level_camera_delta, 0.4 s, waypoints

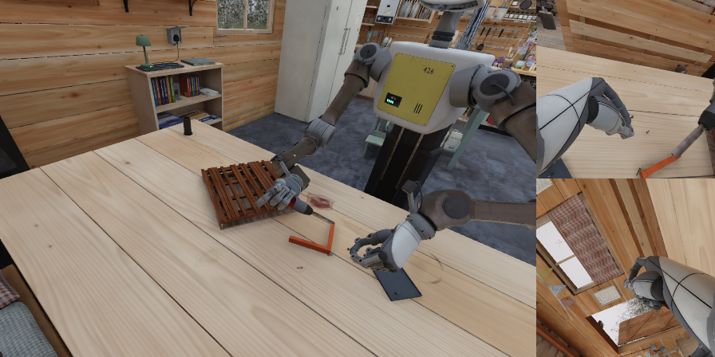R 71 330 457, 11 -78 -62, -64 42 -64, 0, tips 25 82 121, 26 84 102, 6 44 77, -12 37 70. L 251 471 385, -61 70 36, 39 -13 91, 0, tips 19 -45 122, 20 -56 123, 7 -48 69, -11 -46 61. Base. Camera 605, 5 57 82, 100 -9 0

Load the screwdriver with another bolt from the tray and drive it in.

R500499501500500499501t504515488i500494499m499501497r499503496 L498500502500501500501t501495498i501505498m500500500r500500500 B500500500
